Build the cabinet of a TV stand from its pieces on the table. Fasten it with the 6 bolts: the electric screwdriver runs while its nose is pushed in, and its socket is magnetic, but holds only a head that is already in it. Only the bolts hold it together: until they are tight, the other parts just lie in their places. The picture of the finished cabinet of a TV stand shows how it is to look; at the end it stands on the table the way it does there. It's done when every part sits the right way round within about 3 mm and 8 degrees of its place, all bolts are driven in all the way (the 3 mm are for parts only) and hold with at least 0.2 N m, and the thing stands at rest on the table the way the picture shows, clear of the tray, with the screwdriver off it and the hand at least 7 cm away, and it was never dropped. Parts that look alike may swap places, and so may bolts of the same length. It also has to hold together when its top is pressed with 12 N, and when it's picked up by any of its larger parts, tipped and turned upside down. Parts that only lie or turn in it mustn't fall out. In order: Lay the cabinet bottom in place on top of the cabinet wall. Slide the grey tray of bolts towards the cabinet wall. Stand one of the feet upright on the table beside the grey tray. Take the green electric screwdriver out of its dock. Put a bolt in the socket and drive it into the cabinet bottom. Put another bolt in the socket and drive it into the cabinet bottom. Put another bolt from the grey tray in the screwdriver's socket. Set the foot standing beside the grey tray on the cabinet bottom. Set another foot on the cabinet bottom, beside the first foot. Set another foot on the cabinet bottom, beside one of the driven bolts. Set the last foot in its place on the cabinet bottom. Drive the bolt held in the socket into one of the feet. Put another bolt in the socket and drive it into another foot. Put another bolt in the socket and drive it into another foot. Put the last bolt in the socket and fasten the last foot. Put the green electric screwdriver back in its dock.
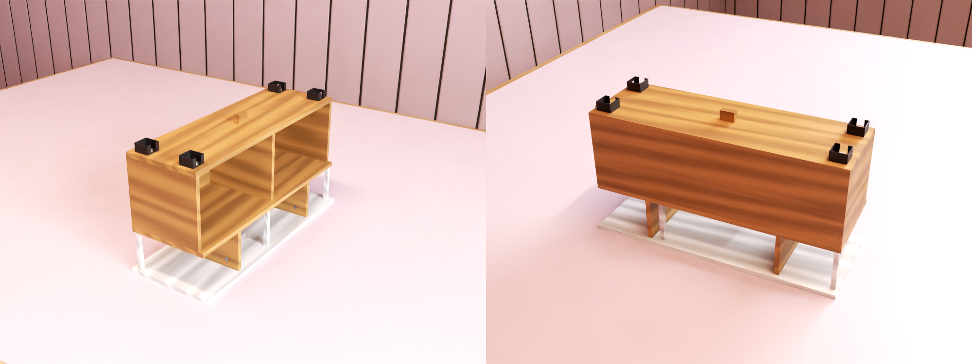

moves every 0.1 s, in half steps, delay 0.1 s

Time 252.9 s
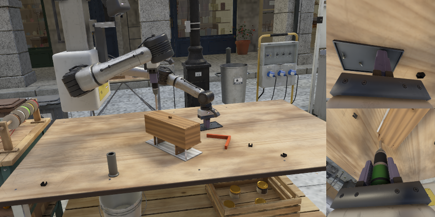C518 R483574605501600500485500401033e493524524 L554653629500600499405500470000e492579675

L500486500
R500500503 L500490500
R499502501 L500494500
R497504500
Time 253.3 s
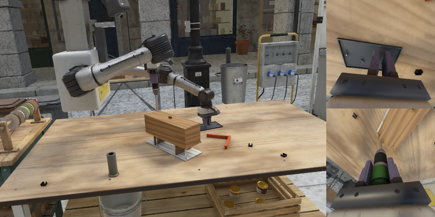C518 R483574605501600500485500401033e493524524 L554650628500600499405500470010e492578676

R500506497
R500508497 L499500501
R500508500
R497510500
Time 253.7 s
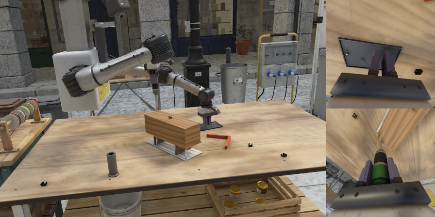C518 R483575605501600500485501401033e493524524 L554650628500600499405500470010e492578676

R497510500
R499510499
hold
hold
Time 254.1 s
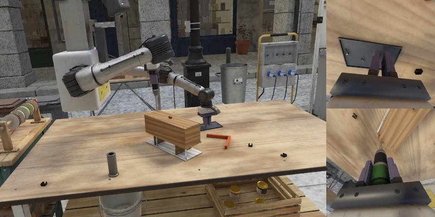C518 R483575605501600500485500401033e494524524 L554650629500600499405500470010e492577676

R497510500
hold
R499510499
hold
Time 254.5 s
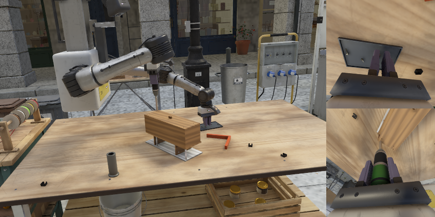C518 R483576605501600500485500401033e494524524 L554650629500600499405500470010e492577676

R500508500
R499508501
R499508499 L500500500
hold
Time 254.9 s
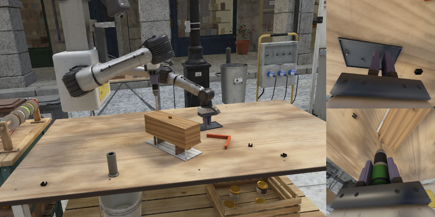C518 R483576605501600500485500401033e494524524 L554650629500600499405500470010e492578676

R500508500
hold
R497508500
hold
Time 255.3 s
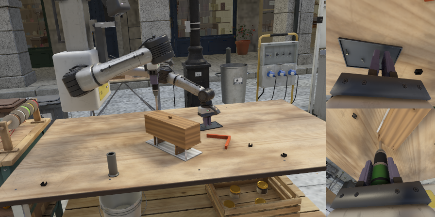C518 R483576605501600500485500401033e494525524 L554650628500600499405500470010e492578676

hold
R499510499
hold
hold
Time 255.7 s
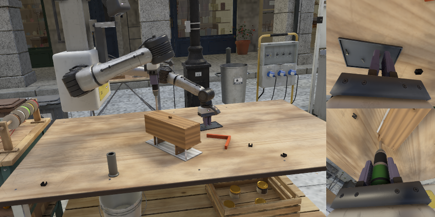C518 R483576605501600500485500401033e494525524 L554650629500600499405500470010e492578676

hold
hold
hold
hold
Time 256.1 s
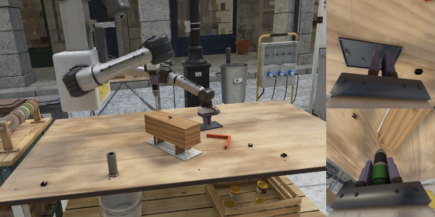C518 R483576605501600500485501401033e494525524 L554650629500600499405500470010e492578676

R499508499
hold
hold
R499510499
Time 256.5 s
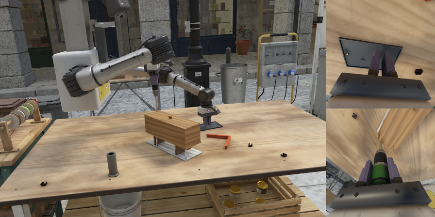C518 R483576605501600500485501401033e494525524 L554650629500600499405500470010e492578676

hold
hold
hold
hold
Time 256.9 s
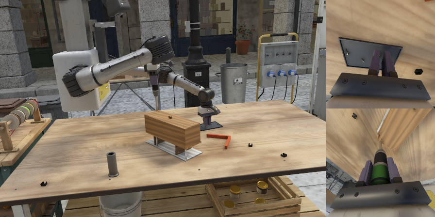C518 R483576605501600500485501401033e494525524 L554650629500600499405500470010e492577676

hold
hold
hold
hold
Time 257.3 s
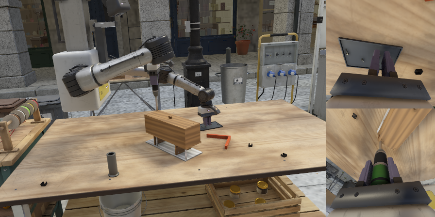C518 R483577605501600500485501401033e494525524 L554650629500600499405500470010e492578676

hold
hold
hold
hold
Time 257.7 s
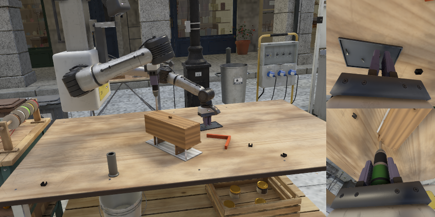C518 R483577605501600500485501401033e494525524 L554650629500600499405500470010e492577676

hold
hold
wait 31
R500504500 L499508501499502499500
R500500500 L499518501
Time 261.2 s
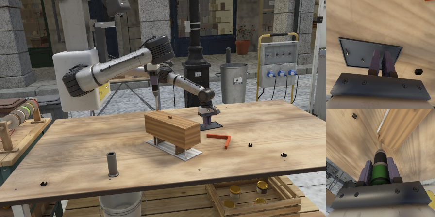C518 R483577605501600501485501401033e494525524 L554650629500600499405500470010e492577676

R499498501 L497524503500502500500
R500498500 L499522501
R506500497503500506500 L500518500
R514500491507500510500 L500514500
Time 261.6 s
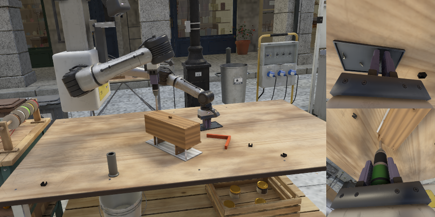C518 R483576605501600500485500401033e494524524 L554654629501600498404500471010e492580676

R524502484513500518500 L500508500
R533504477518500525500
R539506474519500529500
R539510474518500531500
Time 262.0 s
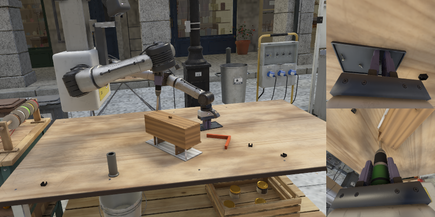C518 R489576601486598510485508401033e495531517 L554655629501600498404500471010e492581675

R535510478516500527500
R528508482513500521500
R515502490507500513500
R507496496
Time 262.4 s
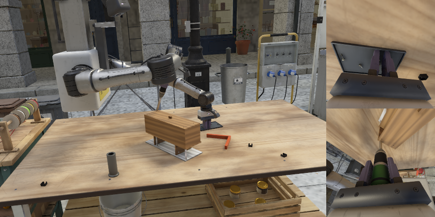C518 R496578597468593520483515403033e495542508 L554655629501600498404500471010e492581675

R501490499
R501486499
R501488499
hold
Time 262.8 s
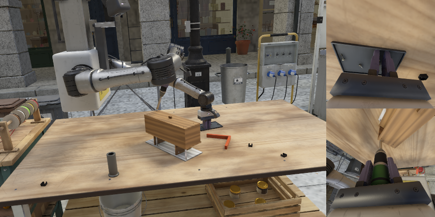C518 R496576597467592520483515403033e495543508 L554655629501600498404500471010e492581675

hold
L500504500500500500490
hold
hold
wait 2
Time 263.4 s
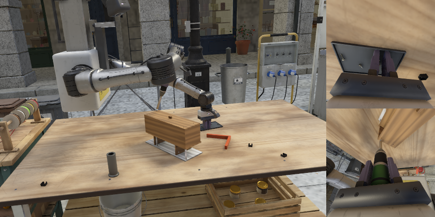C518 R496576597468592520483515403033e495542508 L554655629500600499404500471008e492581675

L500504500
hold
hold
hold
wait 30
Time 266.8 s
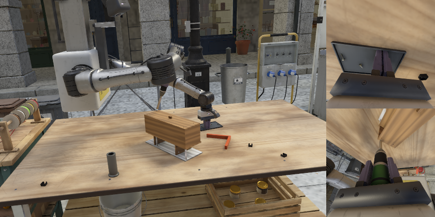C518 R496576597468592521483515403033e495542508 L554655629501600499404500471002e492581675

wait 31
L499498499
L499484499
L499466499
L499448501503496500500
L493448499506484503500e506464508
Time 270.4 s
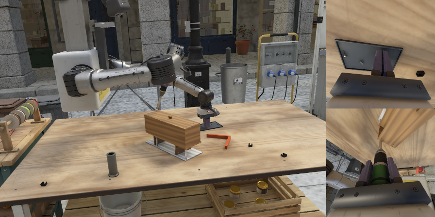C518 R496576597467592521483515403033e495542508 L554651629501600499404500471002e492579676

L481460493516464507500
L470478488523446514500
L463490484527434518500
L457498484527428521500
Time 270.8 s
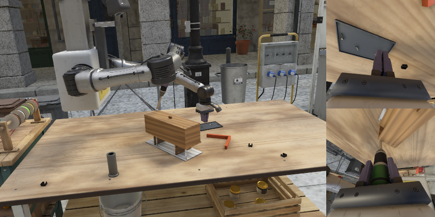C518 R496576597468592520483515403033e495542508 L549643627493599510417499445002e493573676

L456502483525426526500e509508456
L454502481522424529500
L456500480516426532500
L454498478512426534500
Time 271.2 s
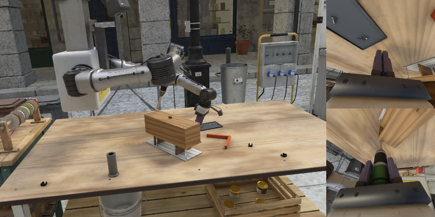C518 R496576597467592520483515403033e495542508 L540644623467593516457500410002e495575667

L453498477508426535500
L456498477504426537500e492524509
L458496474498426537500
L460494473494424536500
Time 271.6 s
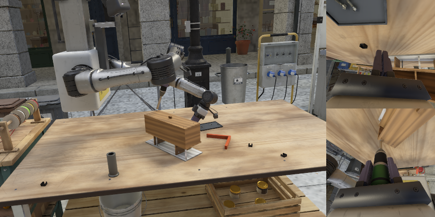C518 R496576597467592520483515403033e495542508 L531643618441580494510500400002e494580665

L460492473488424533500
R500494500 L461490474484424531500
R503484500 L463488473479426530500e454536586
R504472498 L467484471475426526500
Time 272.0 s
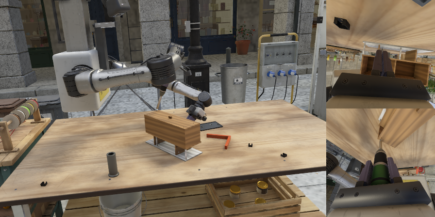C518 R496576597467592521483516403033e495542508 L523641612438563453560500420002e488588677

R506466497 L470482471472424523500
R508472497497498497500 L471480475468424519500
R518486504494494489500 L471476478466424515500
R534500513487490476500e502466535 L473472479465426511500e414536578
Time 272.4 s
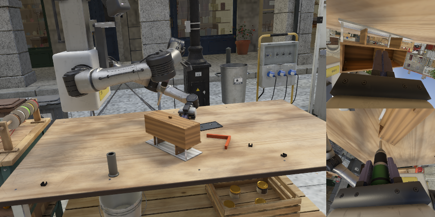C518 R498570596469593519484515402033e495539508 L517637606465541416592500462002e475596695

R557506524478486462500 L476470482465428505500
R564514528475486457500 L481472488469436501500
R553532523481488465500 L486478492477452498500
R531546513490492476500 L490484496486470497500
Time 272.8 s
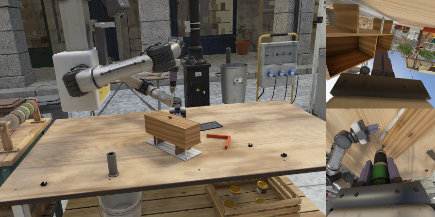C518 R509572601493600503495503400033e495532518 L512631603509519402600500509002e458604708

R516544504495498487500 L496492496493486499500
R507532501498500496500
R503516500
hold
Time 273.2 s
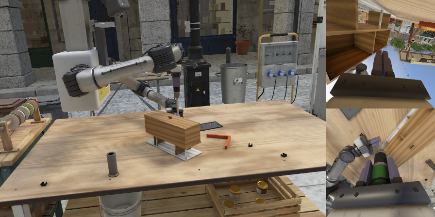C518 R512581602500600500498500400033e496534522 L511630602518515403598500518002e452607710

hold
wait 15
R500500500
R499508501
R499516501
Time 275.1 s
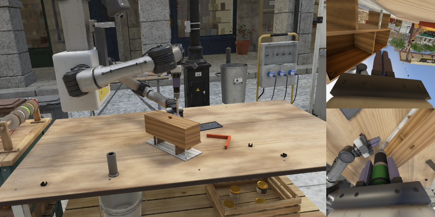C518 R511581602500600500497500400033e496534522 L511630602518515403598500518002e453607710

R499516501
R500508500 L500498500
R501504499
R501502499
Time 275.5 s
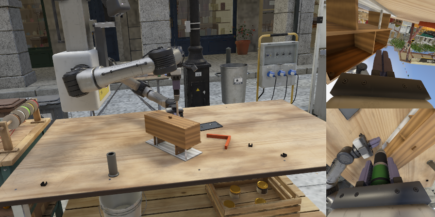C518 R511584603500600500497500400033e497536522 L511630602518515403598500518002e453607710

hold
hold
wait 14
R500500500500494500500
R500500500500480500500e499496501
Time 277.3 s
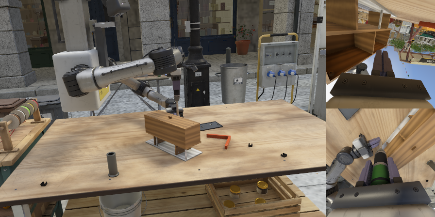C518 R511584603500600500498500400033e497536522 L511630602518515403598500518002e453607710

R500500500500468500500
R500500500500462500500
R500500500500462500500 L501498501
R500500500500462500500
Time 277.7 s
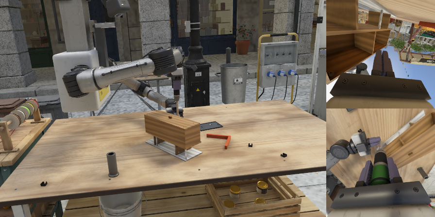C518 R511584603500600500521500402033e497536522 L511630602518515403598500518002e453607711

R500500500500466500500
hold
hold
hold
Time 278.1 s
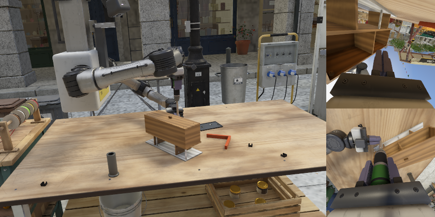C518 R511584603500600501538501408033e497538522 L511630603518515403598500518002e453607711

hold
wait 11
R500500500497494500500
R500500500499478499500
R501500501500466500500
